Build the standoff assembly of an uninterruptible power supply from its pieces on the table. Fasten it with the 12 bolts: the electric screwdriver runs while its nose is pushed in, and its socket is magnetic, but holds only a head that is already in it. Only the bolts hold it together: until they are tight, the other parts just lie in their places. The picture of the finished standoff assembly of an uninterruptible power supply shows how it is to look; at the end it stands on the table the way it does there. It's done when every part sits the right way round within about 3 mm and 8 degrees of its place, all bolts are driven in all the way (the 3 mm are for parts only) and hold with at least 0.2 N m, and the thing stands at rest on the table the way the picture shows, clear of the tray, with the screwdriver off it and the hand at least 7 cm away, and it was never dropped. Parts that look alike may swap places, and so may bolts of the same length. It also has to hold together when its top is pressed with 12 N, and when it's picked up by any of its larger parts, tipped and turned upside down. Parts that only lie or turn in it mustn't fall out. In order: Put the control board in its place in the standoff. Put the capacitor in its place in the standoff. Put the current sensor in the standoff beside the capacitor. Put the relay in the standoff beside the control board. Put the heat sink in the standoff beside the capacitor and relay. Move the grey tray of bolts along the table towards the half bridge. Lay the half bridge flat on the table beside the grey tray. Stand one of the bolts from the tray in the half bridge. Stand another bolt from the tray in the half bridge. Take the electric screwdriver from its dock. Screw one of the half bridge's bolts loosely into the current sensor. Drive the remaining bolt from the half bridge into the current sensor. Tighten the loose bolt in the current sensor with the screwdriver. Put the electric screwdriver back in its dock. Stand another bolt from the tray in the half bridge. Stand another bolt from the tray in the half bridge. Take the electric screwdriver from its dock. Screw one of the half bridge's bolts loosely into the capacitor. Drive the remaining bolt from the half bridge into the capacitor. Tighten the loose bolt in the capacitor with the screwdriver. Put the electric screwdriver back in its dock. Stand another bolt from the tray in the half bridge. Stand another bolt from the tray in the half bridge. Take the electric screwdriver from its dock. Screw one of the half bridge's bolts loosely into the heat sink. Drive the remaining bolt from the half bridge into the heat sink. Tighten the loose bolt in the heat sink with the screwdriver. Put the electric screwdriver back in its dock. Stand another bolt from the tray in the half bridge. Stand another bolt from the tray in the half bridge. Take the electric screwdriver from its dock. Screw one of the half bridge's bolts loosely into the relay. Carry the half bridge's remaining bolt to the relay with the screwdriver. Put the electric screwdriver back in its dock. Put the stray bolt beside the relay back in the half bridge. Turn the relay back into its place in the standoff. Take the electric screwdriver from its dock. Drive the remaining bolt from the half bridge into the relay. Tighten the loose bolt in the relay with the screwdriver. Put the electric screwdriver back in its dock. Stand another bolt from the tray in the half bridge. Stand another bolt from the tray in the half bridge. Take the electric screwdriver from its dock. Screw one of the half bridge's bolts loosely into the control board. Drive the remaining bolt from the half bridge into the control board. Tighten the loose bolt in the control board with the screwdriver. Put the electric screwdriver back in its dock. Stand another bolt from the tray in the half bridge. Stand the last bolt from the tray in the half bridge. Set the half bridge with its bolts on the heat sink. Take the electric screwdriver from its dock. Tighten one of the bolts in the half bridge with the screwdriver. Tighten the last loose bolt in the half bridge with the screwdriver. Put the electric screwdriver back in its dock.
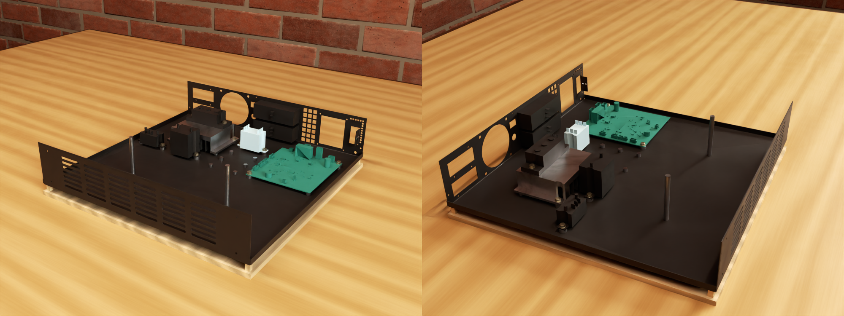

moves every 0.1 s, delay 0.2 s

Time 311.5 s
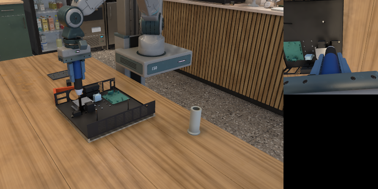C525 R439593476500600499423500436033e498495530

hold
hold
hold
R501504500
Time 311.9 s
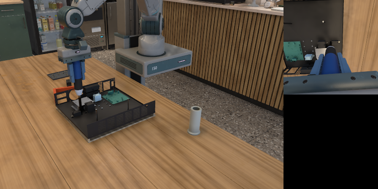C525 R439593476500600499423500436033e498495530

hold
hold
hold
hold
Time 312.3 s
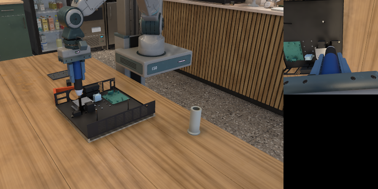C525 R439593476500600499423500436033e498495530

hold
hold
R500504500
hold
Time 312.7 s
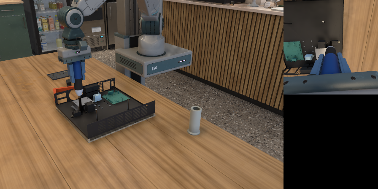C525 R439594476500600499423500436033e498495530

hold
hold
hold
R501504500
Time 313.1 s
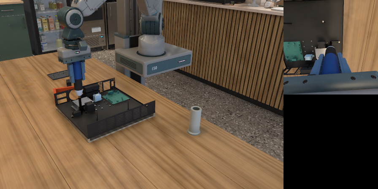C525 R439594476500600499423500436033e498496530

hold
hold
hold
hold
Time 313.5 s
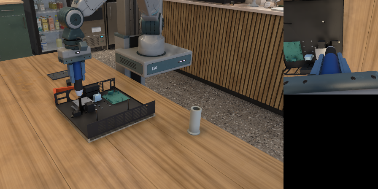C525 R439594476500600499423500436033e498496530

R501503499
hold
hold
hold
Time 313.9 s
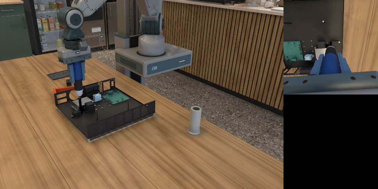C525 R439594476500600499424500436033e498496530

hold
hold
hold
hold
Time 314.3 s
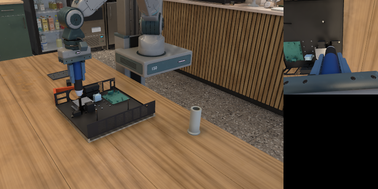C525 R439594476500600500423500436033e498496529

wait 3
R501501500
R501498500
R501490500
R500482500
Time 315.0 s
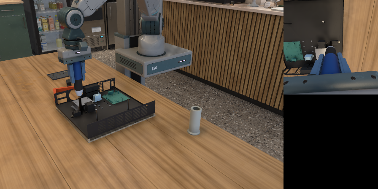C525 R440594476500600500423500436033e498496529

R500471501
R501469501
R505468499
R511468497
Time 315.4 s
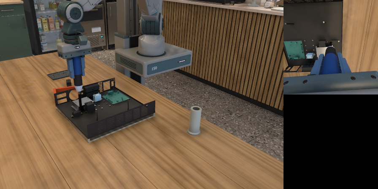C525 R440588476500600499423500436033e499493532

R520468495
R529469493
R537471492
R542473491
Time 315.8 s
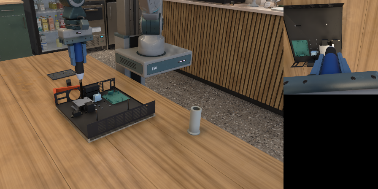C525 R444575475500600499423500436033e502488536

R547478490
R549483489e525492509
R552489488
R553493487
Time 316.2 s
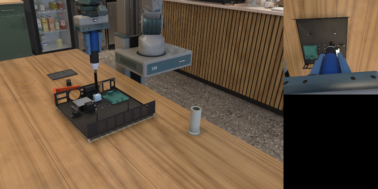C525 R458565472500600499423499436033e510483541

R554497486
R554499486
R555499485
R555497486
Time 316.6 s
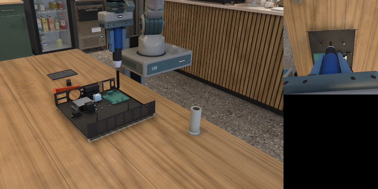C525 R482561466500600499423500437033e520482544

R555497486
R555498487
R554501487
R553502487
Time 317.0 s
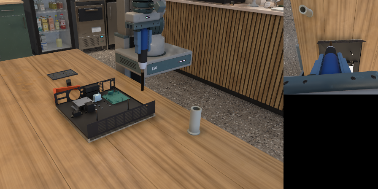C525 R504561461500600499423500437033e528483544

R553504488
R553507488e524513492
R552510487
R551512486
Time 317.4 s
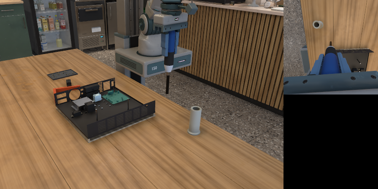C525 R524562456500600499423500436033e536486541

R541513489
R526513494
R512509498
R504504500
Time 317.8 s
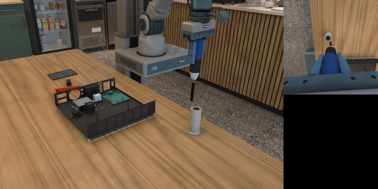C525 R547567450500600500423500436033e545492537

hold
hold
hold
hold
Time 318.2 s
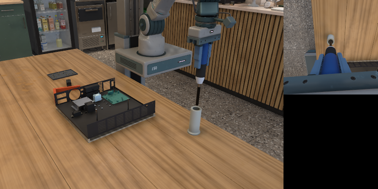C525 R550570450501600499423500436033e546494536

hold
R500499501
R499503501
R499508501
R499516501
R500523502
R500530502
